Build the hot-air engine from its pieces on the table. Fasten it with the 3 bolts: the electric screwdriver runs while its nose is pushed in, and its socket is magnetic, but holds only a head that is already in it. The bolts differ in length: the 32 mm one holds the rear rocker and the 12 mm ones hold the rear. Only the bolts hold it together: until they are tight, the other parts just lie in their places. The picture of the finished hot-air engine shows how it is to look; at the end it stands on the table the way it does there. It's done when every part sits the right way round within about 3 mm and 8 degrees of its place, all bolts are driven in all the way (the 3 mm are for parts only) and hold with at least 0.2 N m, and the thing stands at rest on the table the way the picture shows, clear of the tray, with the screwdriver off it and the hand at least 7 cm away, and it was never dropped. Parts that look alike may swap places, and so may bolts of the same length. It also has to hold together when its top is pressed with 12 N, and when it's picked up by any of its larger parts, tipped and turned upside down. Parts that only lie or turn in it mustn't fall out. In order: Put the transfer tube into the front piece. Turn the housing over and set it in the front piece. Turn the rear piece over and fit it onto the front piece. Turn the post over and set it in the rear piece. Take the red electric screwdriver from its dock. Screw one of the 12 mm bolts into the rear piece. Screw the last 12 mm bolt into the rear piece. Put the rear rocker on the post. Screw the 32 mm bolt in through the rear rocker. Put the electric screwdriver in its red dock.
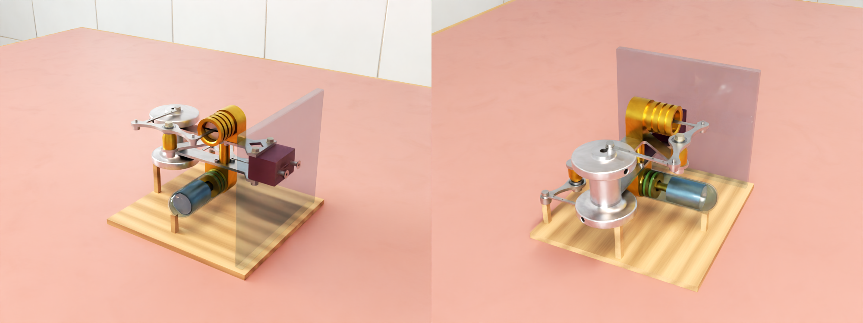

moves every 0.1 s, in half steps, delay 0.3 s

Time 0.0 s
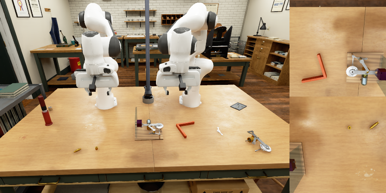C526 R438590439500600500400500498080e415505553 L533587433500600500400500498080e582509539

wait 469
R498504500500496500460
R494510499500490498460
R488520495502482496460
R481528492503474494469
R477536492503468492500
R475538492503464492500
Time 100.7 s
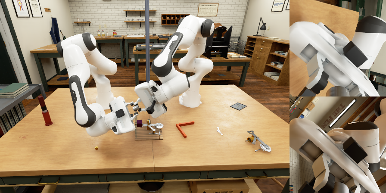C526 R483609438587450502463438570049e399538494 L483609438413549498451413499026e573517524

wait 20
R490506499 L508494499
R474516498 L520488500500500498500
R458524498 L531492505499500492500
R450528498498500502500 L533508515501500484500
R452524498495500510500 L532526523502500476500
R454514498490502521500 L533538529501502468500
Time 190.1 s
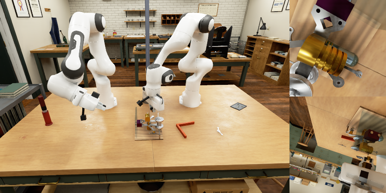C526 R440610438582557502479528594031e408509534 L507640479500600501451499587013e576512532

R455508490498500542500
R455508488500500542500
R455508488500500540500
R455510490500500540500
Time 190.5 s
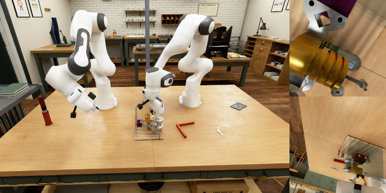C526 R430612436560580501471520593031e410508537 L507643479500600501451499587013e576513530

R453510488498500540500
R453510488498500540500
R455510490500500540500
R459508492499500538500
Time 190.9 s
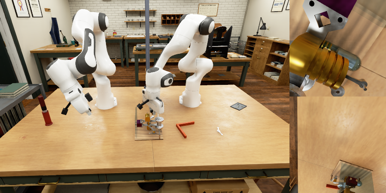C526 R421614434538593501467513593031e411508537 L507643479500600501451499587013e576513530

R465506493499500530500
R473506494500500524500
R482504496500498518500
R488504497499498512500
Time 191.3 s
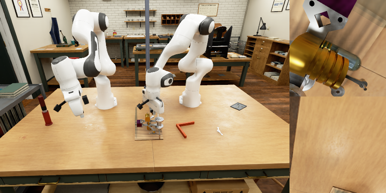C526 R411615431510600500465504593031e411508537 L507643479500600501451499587013e576513530

R494502499501500506500
R498502500
hold
hold
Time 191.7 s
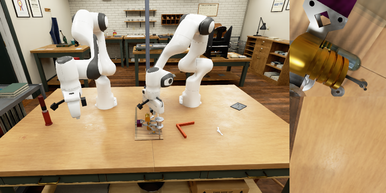C526 R408616431500600500464500593031e410508536 L507643479500600501451499587013e576513530

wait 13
L500502500
L500508500498500500500
L500512502496500500500
L500512502
L500510502498500500500
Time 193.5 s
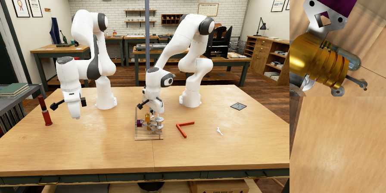C526 R408616431500600500464500593031e410508536 L507643479500600501451500587013e576513530

L500508500
L500506500
L500504500
hold
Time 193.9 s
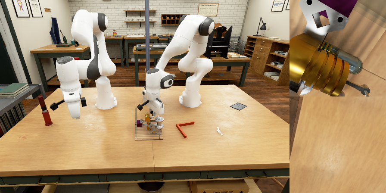C526 R408616431500600500464500593031e410508536 L507646480500600499451501587013e575514528

hold
hold
Le493498509
hold
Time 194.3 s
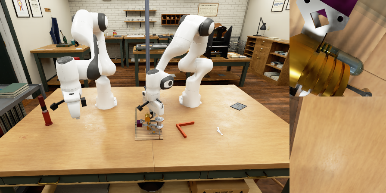C526 R408616431500600500464500593031e410508536 L507646480500600499451501587013e575515528

L500500500
L500504500
hold
L500504500
hold
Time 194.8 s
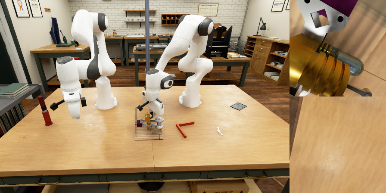C526 R408616431500600500464500593031e410508536 L507646480500600499451501587013e574514529

hold
hold
hold
hold
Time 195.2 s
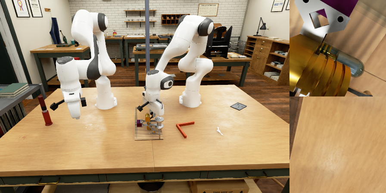C526 R408616431500600500464500593031e410508536 L507647480500600499451501587013e574515528

hold
hold
hold
hold
L500500500500500500515
L500500500500500500509
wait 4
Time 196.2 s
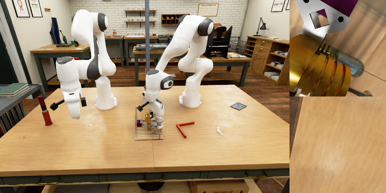C526 R408616431500600500464500593031e410508536 L507647480500600499451501587022e574515528

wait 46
R498498500500500500520 L500498500
R486490505500498500500 L500484500
R471476513500496500500 L500470500
R452462522498492500500 L507460493
R438456530500490500500 L521460486
R425458539500486500500 L542462472
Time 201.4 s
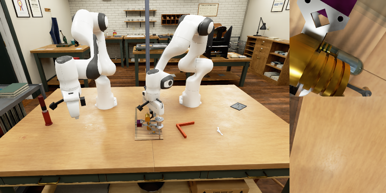C526 R404613432500600500462500592051e411508538 L507643480500600498451501587022e574513531

R418468545500482500500 L565468460
R412480552500476500500 L580468451
R411492556502474502500 L584468448
R413500558502474502500 L586468446
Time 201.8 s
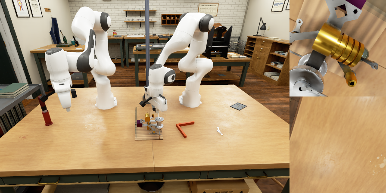C526 R391605439501600499453501588051e415506547 L515636474500600498451501587022e578510539

R415502560500474502500 L584470448
R413502562500474500500e508498519 L584466450502500498500
R413498562500474500500 L582462449
R411498562502474502500 L586462448
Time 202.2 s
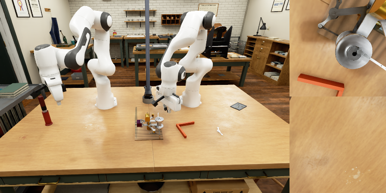C526 R371605453500600500435501576051e416505552 L535629462499600499451501587022e581508544

R411500562500474502500 L586466452
R411502562500474500500 L586470454
R411500560500474500500 L578472455
R413504562502474502500 L569474458
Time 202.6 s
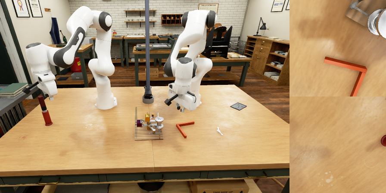C526 R355604464501600500422501563051e415505555 L550622453500600500451500587022e584507547

R413508564500474502500 L555478465
R424516567500478502500 L540484474
R436522568500484502500 L527490484
R453526560502488502500 L513496491
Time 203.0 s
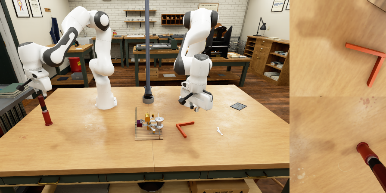C526 R334606479501600499410501544051e412505556 L565616444500600500451500587022e587507546

R466526551500492500500 L506498495
R481522538500494500500
R488516525 L500500500
R493508513
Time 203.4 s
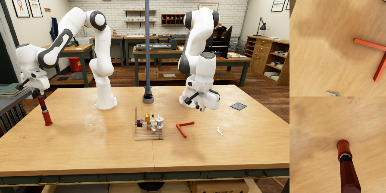C526 R325611491501600499407501536051e409505556 L568615442500600500451500587022e588507545

hold
R500500500
hold
hold
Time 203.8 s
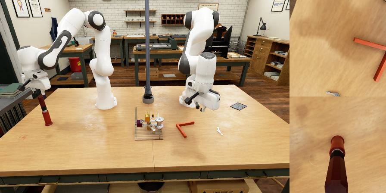C526 R324612494500600500407500536051e408505557 L568615442500600500451500587022e588507545

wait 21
R500502500
R500514500500498500500
R502528500
R502538500
R502540498
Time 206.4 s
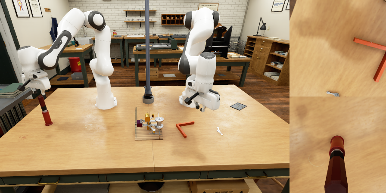C526 R324614493500600500406500535051e408505556 L568615442500600500451501587022e587507545

R502536500500498500500
R502528500
R500524500
R500522500
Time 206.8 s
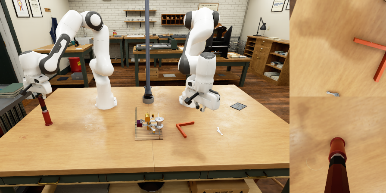C526 R325621493500600500406500534051e404506553 L568615442500600500451501587022e587507545

R500516500
R500510500500500500460
R500504500500500502460
R500502500500500502460
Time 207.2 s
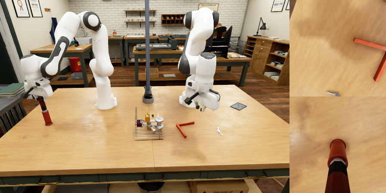C526 R325626493500600500406500534051e401506551 L568615442500600500451501587022e587507545

R500500500500500500461
hold
R500500500
hold
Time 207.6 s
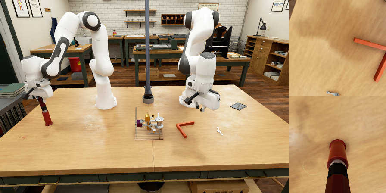C526 R325626493500600500406500534029e401506551 L568615442500600500451501587022e587507545

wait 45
R500498500 L502500500502498500487
R500484500 L516504495502496500500
R500466500 L537508489500492500500
R498444498e523496532 L563512480500488500500
R498432498 L582514473500482500500
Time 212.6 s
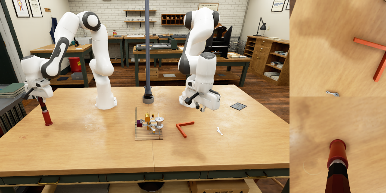C526 R325624493500600500406500534029e401506551 L570616442500600500449500586008e588507544

R498426498 L598518467500480500500
R500428500 L603520467500478500500
R500428502 L606520469500478500500
R502426498 L606518471498478500500
